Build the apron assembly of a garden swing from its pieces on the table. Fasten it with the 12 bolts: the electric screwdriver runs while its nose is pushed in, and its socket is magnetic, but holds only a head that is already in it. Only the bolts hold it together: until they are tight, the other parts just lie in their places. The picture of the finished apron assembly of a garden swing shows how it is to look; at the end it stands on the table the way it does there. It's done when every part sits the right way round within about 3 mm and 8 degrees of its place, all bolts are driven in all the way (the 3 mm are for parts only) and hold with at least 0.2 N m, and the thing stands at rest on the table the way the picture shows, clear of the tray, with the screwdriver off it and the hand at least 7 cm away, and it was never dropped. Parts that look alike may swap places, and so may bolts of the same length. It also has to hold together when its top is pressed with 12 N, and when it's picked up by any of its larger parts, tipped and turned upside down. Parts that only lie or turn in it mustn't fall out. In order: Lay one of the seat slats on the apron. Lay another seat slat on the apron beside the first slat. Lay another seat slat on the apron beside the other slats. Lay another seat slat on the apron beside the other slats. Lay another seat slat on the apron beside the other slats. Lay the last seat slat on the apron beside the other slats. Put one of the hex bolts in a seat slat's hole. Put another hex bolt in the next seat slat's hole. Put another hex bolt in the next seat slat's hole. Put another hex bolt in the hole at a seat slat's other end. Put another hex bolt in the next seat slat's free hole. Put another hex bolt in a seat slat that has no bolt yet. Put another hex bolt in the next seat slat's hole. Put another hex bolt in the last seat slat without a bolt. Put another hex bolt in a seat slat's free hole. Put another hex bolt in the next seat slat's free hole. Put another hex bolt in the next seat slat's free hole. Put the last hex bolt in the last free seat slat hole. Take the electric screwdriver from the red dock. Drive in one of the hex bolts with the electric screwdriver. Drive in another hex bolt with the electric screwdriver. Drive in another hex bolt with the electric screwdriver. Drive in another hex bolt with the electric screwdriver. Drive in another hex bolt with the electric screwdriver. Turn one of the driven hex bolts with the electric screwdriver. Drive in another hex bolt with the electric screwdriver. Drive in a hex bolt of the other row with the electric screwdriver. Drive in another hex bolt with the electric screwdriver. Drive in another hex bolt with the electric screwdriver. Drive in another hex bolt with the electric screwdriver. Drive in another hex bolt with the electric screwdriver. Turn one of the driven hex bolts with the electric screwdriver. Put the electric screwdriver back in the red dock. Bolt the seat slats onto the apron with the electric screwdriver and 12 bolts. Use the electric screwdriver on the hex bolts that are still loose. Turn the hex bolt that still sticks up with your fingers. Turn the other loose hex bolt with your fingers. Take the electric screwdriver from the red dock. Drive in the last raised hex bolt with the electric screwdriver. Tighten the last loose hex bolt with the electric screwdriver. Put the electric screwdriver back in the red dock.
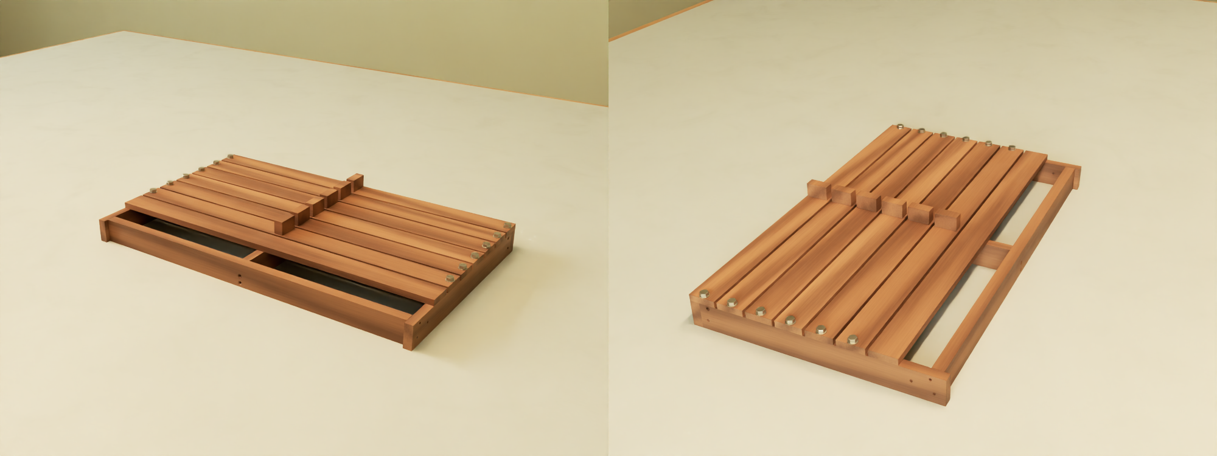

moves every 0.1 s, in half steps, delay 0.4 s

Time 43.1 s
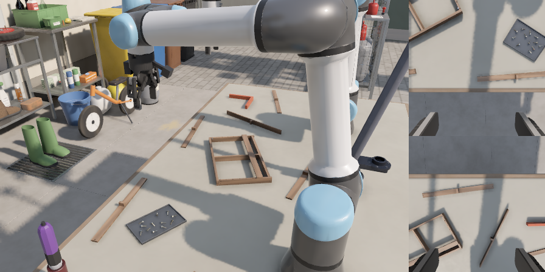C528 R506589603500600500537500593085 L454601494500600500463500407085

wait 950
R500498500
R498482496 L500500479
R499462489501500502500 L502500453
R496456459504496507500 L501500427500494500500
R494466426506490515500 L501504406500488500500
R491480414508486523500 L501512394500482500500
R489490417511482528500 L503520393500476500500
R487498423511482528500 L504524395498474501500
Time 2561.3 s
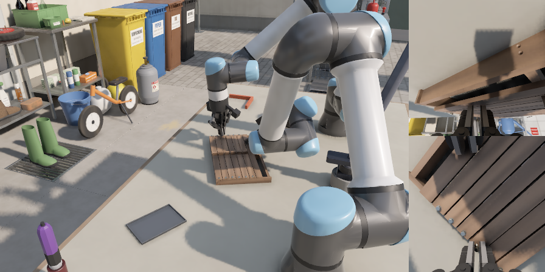C528 R515662564510599509435513425006 L541662546441568544440501420008

hold
hold
hold
hold
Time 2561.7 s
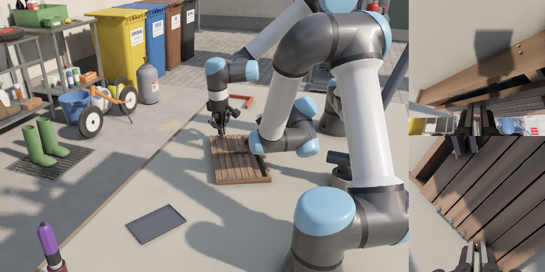C528 R515662564510599509435513425006 L541662546441568544440501420008

hold
hold
hold
hold
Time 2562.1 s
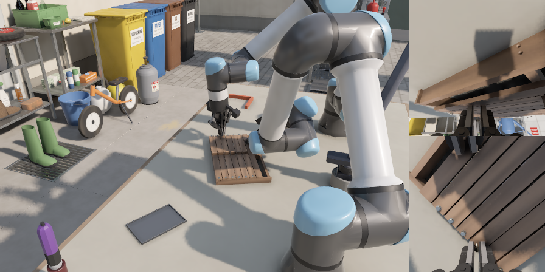C528 R515662564510599509435513425006 L541662546441568544440501420008

hold
hold
hold
hold
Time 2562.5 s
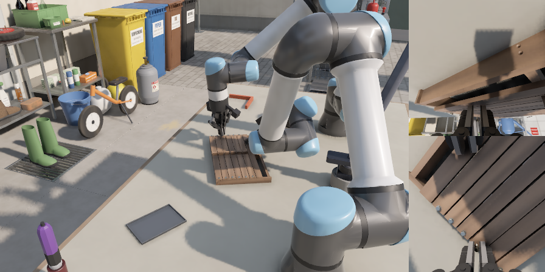C528 R515662564510599509435513425006 L541662546441568544440501420008

hold
hold
hold
hold
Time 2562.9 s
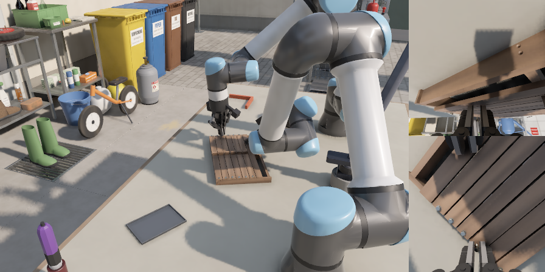C528 R515662564510599509435513425006 L541662546441568544440501420008

hold
hold
hold
hold
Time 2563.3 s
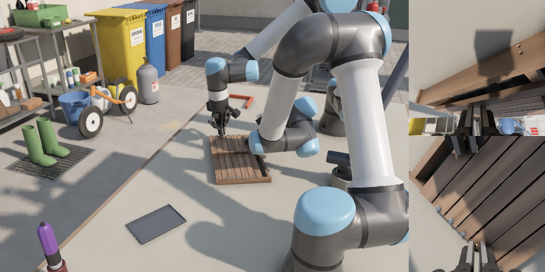C528 R515662564510599509435513425006 L541662546441568544440501420008

hold
hold
hold
hold
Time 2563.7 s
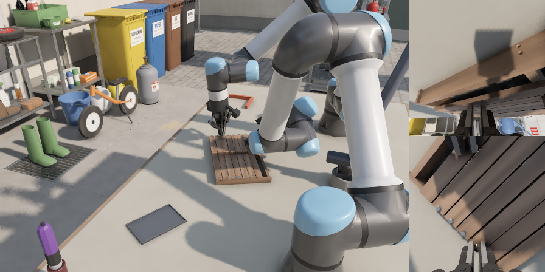C528 R515662564510599509435513425006 L541662546441568544440501420008

hold
hold
hold
hold
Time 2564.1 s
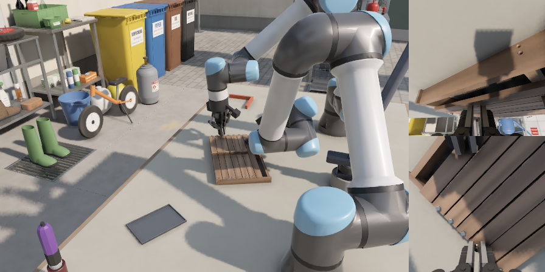C528 R515662564510599509435513425006 L541662546441568544440501420008

hold
hold
hold
hold
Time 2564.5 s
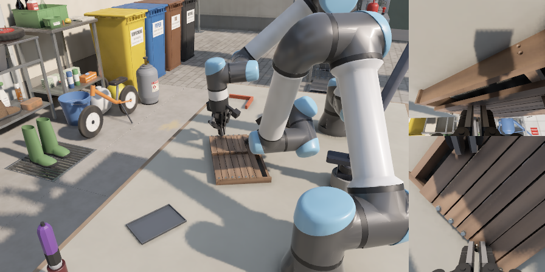C528 R515662564510599509435513425006 L541662546441568544440501420008

hold
hold
hold
hold
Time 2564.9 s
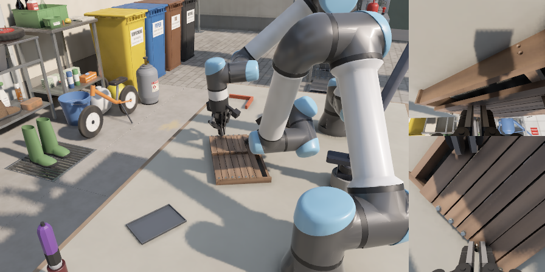C528 R515662564510599509435513425006 L541662546441568544440501420008

hold
hold
hold
hold
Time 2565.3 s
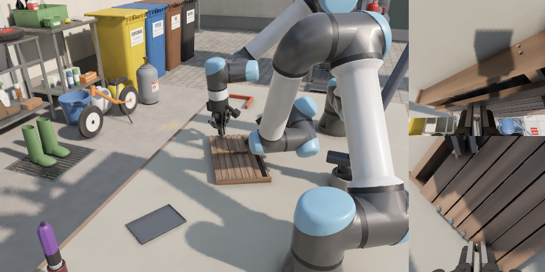C528 R515662564510599509435513425006 L541662546441568544440501420008

hold
hold
hold
hold
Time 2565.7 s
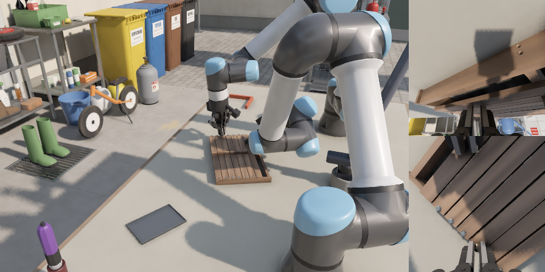C528 R515662564510599509435513425006 L541662546441568544440501420008

hold
hold
hold
hold
